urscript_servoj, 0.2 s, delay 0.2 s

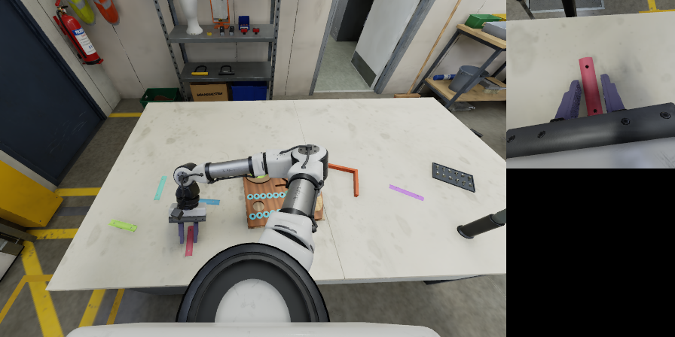R joints 30 79 -109 118 -69 77 -108, 446 215 19, -63 6 -77, -12 98 17, 32. Torso joints 635. Base. Head 0 52. Camera 245 0 659, 62 0 -79, 0 -100 0
servoj([0.5320, 1.3821, -1.9086, 2.0549, -1.1963, 1.3383, -1.8880])
rq_move(182)
set_torso([0.635])
set_base([0.000, 0.000, 0.0000])
set_head([-0.0006, 0.9071])

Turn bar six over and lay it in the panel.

servoj([0.4268, 1.4318, -1.9227, 2.0164, -1.1806, 1.3961, -1.7614])
set_base([0.000, 0.000, 0.0001])
set_head([-0.0021, 0.9071])
